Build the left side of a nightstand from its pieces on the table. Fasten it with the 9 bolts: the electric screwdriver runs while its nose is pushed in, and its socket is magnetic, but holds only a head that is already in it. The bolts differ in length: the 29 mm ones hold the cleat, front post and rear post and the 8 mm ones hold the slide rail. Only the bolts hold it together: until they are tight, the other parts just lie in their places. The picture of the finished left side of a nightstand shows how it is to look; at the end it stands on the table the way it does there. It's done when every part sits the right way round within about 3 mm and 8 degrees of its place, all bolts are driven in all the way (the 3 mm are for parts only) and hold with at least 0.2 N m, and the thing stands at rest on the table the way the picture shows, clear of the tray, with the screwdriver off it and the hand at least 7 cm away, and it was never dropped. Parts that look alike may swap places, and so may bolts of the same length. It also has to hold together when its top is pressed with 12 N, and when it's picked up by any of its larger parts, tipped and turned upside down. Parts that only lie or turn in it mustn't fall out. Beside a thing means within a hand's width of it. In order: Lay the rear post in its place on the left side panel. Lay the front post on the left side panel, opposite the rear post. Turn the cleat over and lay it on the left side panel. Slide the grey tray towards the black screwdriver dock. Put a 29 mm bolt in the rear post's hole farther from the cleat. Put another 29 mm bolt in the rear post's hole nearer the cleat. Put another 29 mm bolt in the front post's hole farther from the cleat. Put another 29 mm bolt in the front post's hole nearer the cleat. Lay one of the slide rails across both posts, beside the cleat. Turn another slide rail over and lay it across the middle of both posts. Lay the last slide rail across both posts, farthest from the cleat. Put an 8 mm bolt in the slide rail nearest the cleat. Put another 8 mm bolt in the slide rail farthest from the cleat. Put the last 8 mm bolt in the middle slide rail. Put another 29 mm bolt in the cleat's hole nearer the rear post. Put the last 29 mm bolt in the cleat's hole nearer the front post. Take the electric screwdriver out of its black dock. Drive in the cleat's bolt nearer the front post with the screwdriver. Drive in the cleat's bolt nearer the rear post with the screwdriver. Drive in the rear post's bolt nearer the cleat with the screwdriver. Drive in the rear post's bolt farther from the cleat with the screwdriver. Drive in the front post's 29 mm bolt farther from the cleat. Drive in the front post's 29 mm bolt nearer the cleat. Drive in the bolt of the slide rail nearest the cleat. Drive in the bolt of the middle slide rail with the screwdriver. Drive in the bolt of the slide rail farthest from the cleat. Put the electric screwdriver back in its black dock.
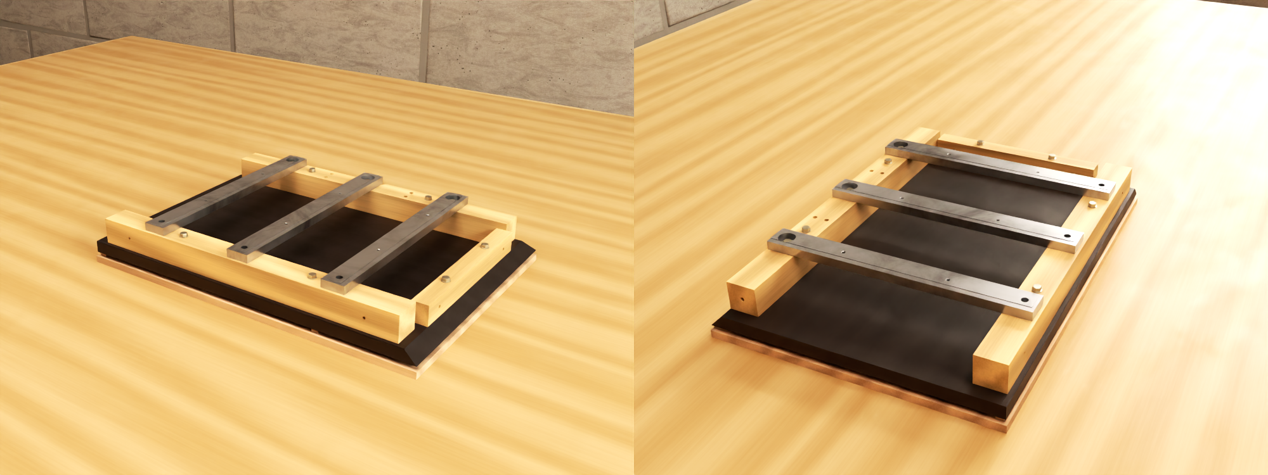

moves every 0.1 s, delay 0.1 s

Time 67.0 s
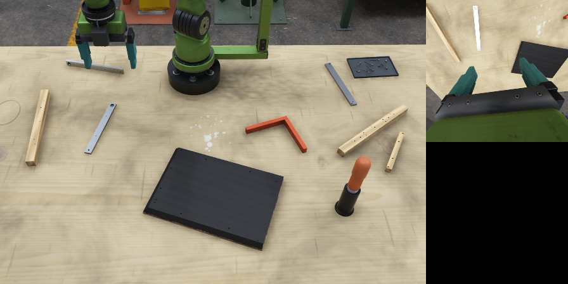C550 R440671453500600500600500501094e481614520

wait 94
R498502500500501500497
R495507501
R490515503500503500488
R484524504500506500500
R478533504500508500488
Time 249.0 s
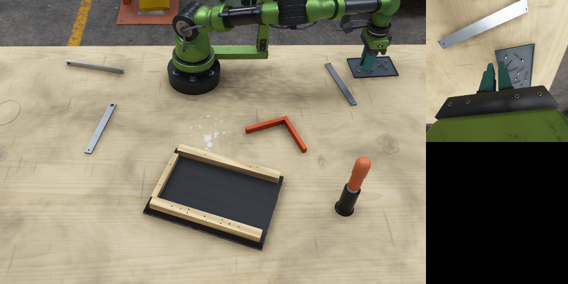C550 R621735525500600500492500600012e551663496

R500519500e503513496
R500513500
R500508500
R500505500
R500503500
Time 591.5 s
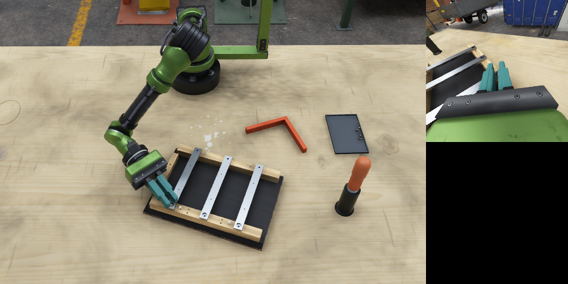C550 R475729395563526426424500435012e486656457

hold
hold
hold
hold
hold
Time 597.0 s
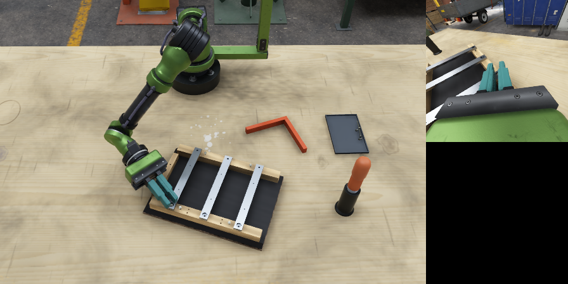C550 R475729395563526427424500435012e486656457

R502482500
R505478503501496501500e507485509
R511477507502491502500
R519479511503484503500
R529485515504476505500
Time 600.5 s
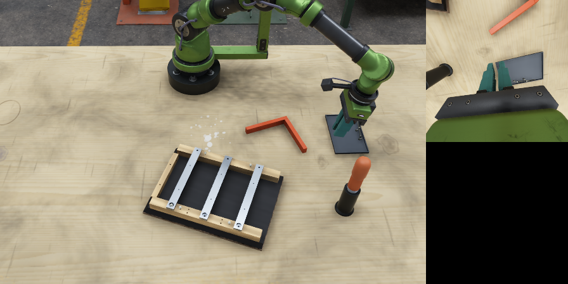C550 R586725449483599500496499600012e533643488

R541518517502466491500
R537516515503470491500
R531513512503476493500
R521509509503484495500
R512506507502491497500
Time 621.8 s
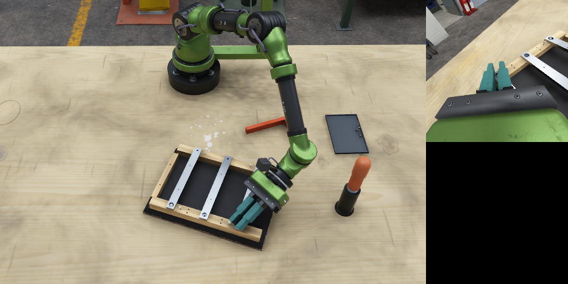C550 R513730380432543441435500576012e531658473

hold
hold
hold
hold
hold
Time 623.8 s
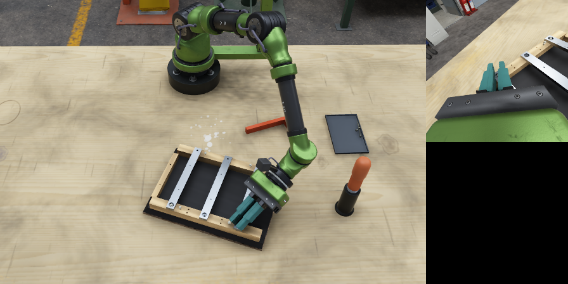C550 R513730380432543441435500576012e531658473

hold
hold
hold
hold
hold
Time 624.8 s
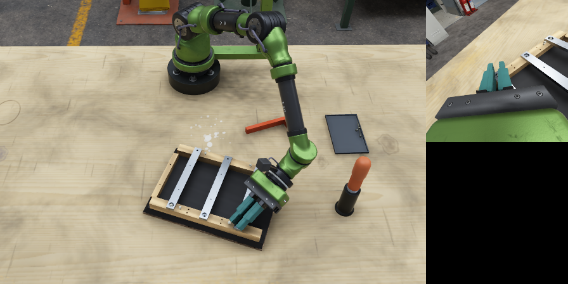C550 R513730380432543441435500576012e531658473

hold
hold
hold
hold
hold
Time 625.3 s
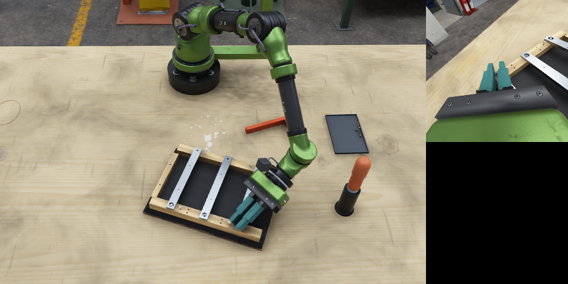C550 R513730380432543441435500576012e531658473

hold
hold
hold
hold
hold
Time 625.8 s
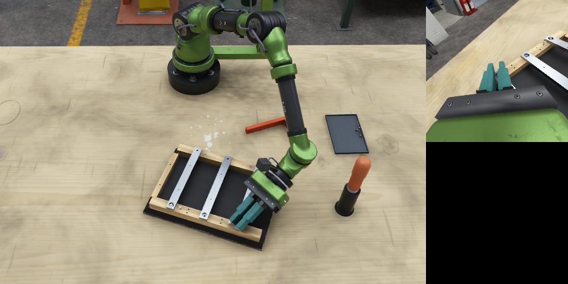C550 R513730380432543441435500576012e531658473

hold
hold
hold
hold
hold
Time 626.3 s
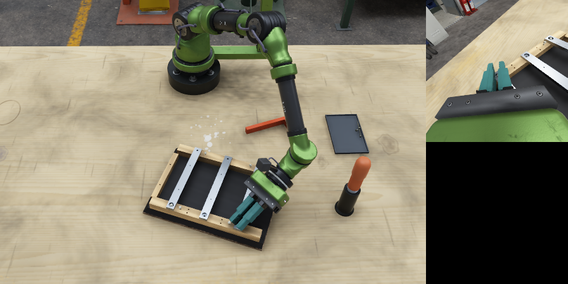C550 R513730380432543441435500576012e531658473

hold
hold
hold
hold
hold
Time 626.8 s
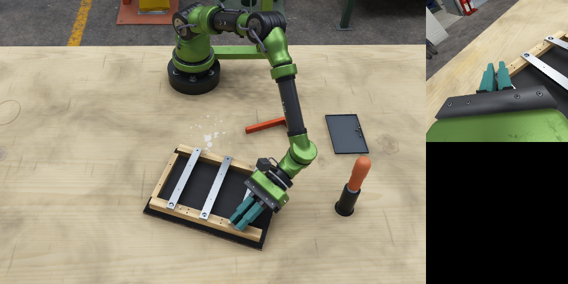C550 R513730380432543441435500576012e531658473

hold
hold
hold
hold
hold
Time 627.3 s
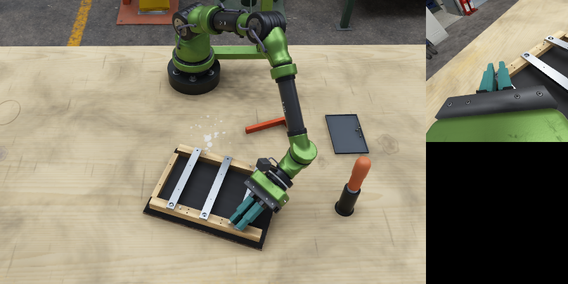C550 R513730380432543441435500576012e531658473

hold
hold
hold
hold
hold
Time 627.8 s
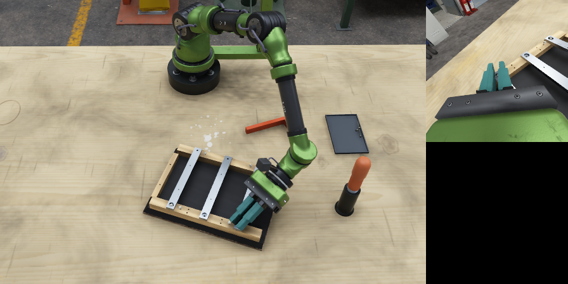C550 R513730380432543441435500576012e531658473

hold
hold
hold
hold
hold
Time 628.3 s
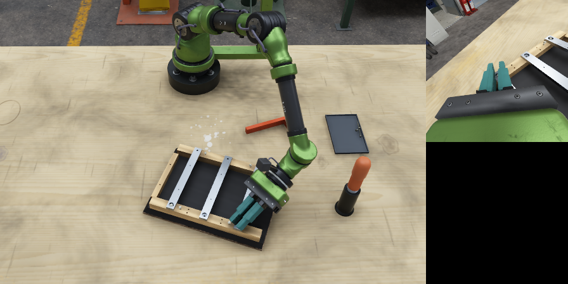C550 R513730380432543441435500576012e531658473

hold
hold
hold
hold
hold
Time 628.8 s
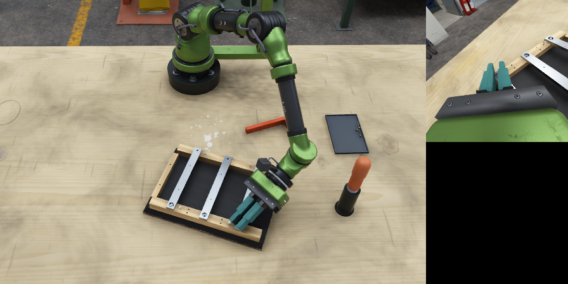C550 R513730380432543441435500576012e531658473

hold
hold
hold
R500500500
R500497500
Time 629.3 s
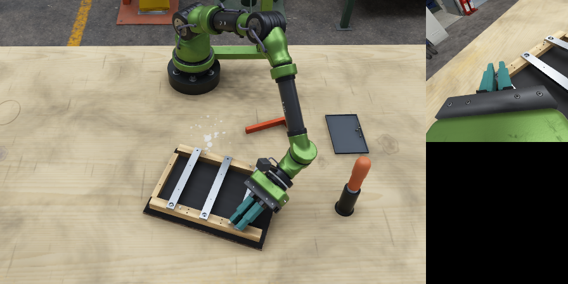C550 R513730380432543441435500576012e531658473

R502493501
R505488504501502499500
R511486509502503497500
R521489515504504495500
R529494523505506493500
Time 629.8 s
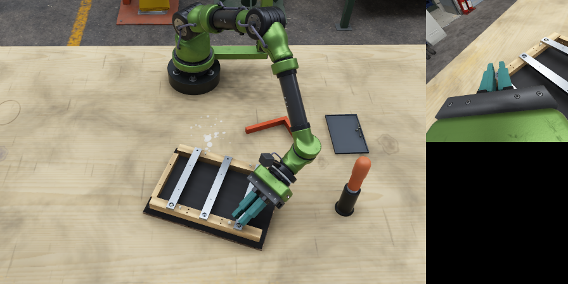C550 R516725383431546444437500578012e531654475

R536500530506508491500
R542504534507509489500
R544504534508510489500
R543504534508510488503
R542507535507510488500
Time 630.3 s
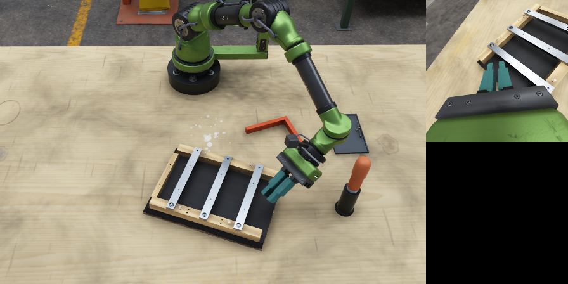C550 R534725398433562459448500585012e534654479

R541508535506511487500
R542508535506511487500
R542506535506511486497
R542505536505511486500
R543504535504510486500
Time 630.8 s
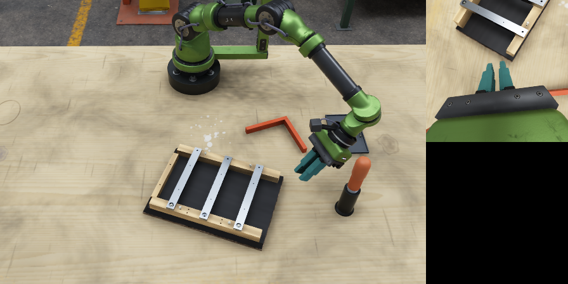C550 R559729419447583482468500595015e538656482

R544503535504510486500
R544504534504511486500
R545506535503510485500
R545507535502510485500
R544505534501510486500
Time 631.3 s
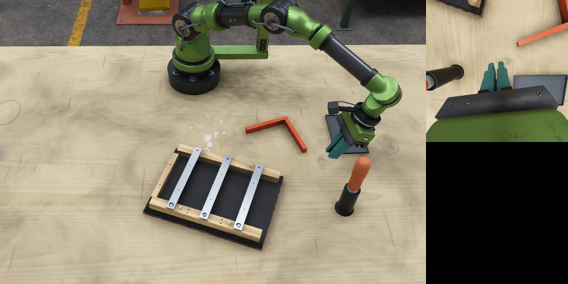C550 R583731438468595495486500599009e541657485

R544504533501510486500
R544503533501510486500e503499505
R543502531500509487500e501501502
R538502526500508488500
R529502520500506490500
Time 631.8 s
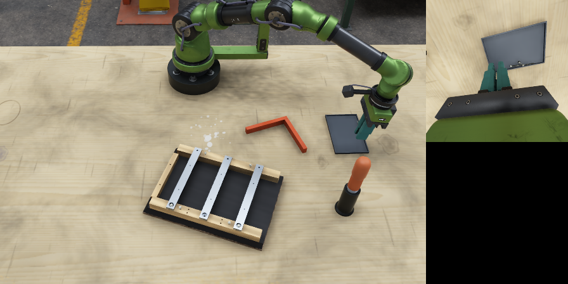C550 R606733455491600500504500600009e543657488

R520502515500504493500
R512500509500503496500e499499500
R505500504
hold
hold
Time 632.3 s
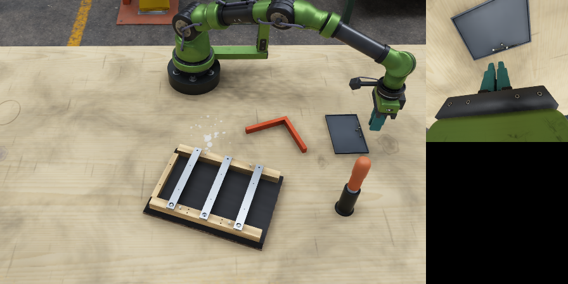C550 R613734461500600501510499599009e544657489

hold
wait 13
R498501500
R496504500
R492509500
R489515501500499500500
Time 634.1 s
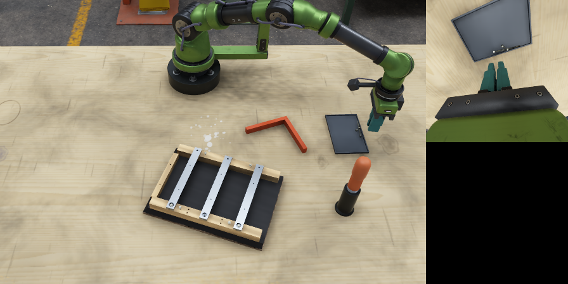C550 R611736461500600501510499599009e543656488

R489516501
R492514500
R495511500
R497508500
R499505500
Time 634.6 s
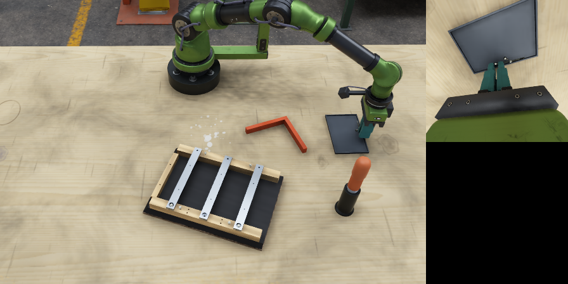C550 R608742461500600501509499600009e541655487

R500503499
hold
hold
R500500500499500500497
hold
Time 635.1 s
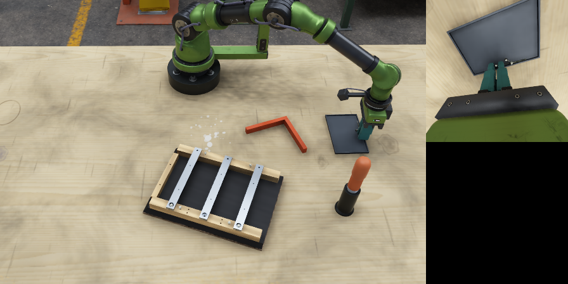C550 R608743461500600501509500600009e541655487

hold
R501500500500500500505
R501500500500500500505
R500500500500500500505
R500500500500500500505
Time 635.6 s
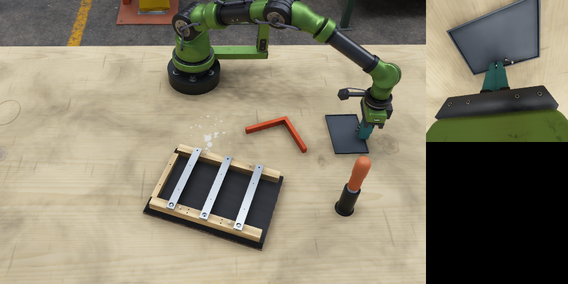C550 R608743461500600500509500600004e541655487

hold
R500500500
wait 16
R499498500
R498496500500502500500
R494495502500508500500
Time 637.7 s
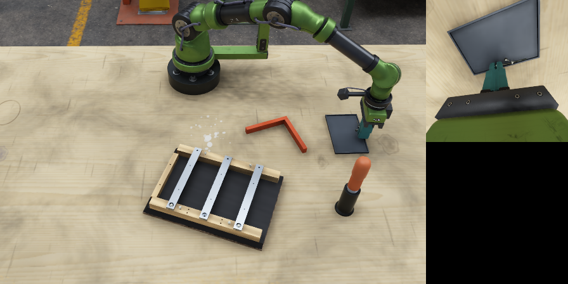C550 R608742461500600500510500599003e541654487

R490496505500517500500
R485497507500526500500
R482497510501532500500
R481498511500534500500
R481499511500533500500
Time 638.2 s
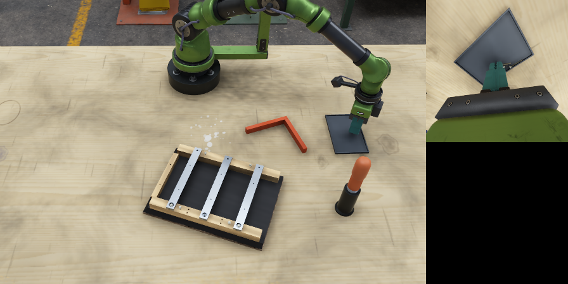C550 R600741465500600500555500584003e537645491

R483500509500529500500e489487502
R487502506500523500500
R493504504500514500500
R497505502501506500500
R500504500
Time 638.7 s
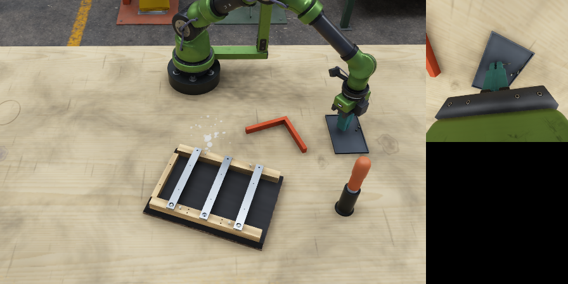C550 R594742468500600500580500560003e534641492

R500503500
hold
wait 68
R500500500500500500514
R500500500500500500507
hold
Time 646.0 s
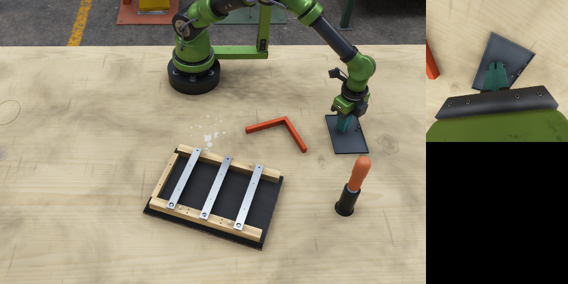C550 R594743468500600500580499560008e534642492

hold
R501499500500500500496
R501497500500499500500
R501494500499495500500
R502491500499490500500
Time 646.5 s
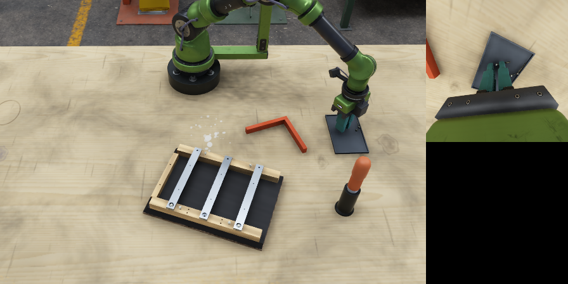C550 R594742468500600500579500561012e534642492

R504490500500482500500
R506492500500473500500
R507494500500467500500
R508496500500464501500
R508497499500463501500
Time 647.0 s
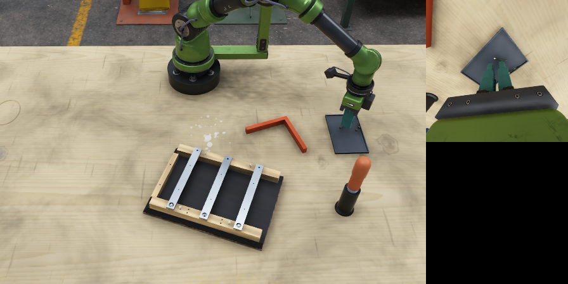C550 R597737468500600500539500592012e533642490

R509498499500463500500
R509497499500463500500
R509497500500462500500
R509497500500462500500
R509498500500463500500
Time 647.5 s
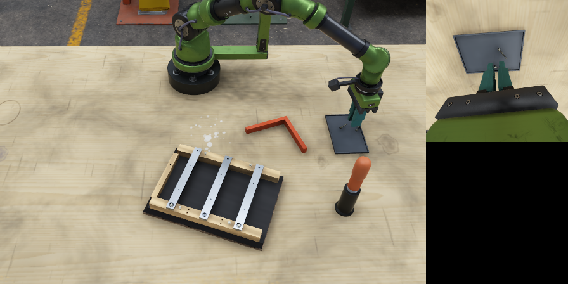C550 R602736468500600500478500598012e534645487

R509498500500465500500
R508497500500468500500
R505498500500475500500
R504499500500483500500
R502500500500491500500
